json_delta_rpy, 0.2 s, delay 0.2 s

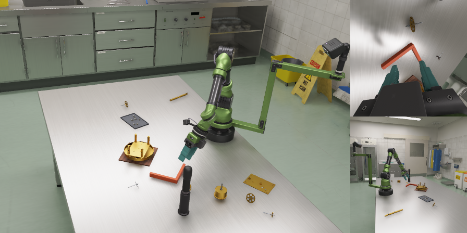R 428 -50 109, 30 -31 -90, 90 -22 38, 50. Camera 1715 333 1079, -82 -28 -50, -36 93 7

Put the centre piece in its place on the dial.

{"arm": {"position": {"x": -0.4, "y": 42.3, "z": -4.0}, "rotation": {"roll": -5.5, "pitch": -0.2, "yaw": 9.3}, "grip": 0.12}}
